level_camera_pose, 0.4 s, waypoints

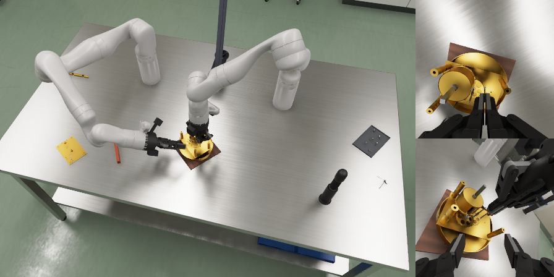R -133 1146 736, 88 45 15, 44 -65 -63, 61. L -45 1135 761, -1 100 1, 76 1 -65, 1. Camera 1235, -1 83 56, 100 1 0
R467786434588545515544435437061 L489784440499600501576501435001

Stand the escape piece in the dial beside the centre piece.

L489784440499600501576501435007
